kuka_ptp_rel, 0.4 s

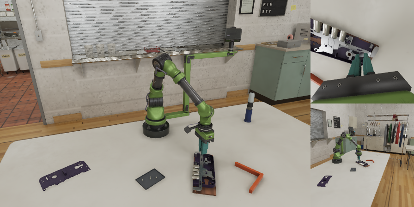R joints 9 28 36 113 -37 54 -69, 355 137 63, 0 0 -100, -100 -8 0, 12. Camera 1160 -344 725, -88 26 -40, 29 96 -2

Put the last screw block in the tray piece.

PTP_REL {A1 7.51, A2 7.60, A3 1.65, A4 -10.55, A5 -6.56, A6 6.35, A7 -32.96}
GRIP(0.0)
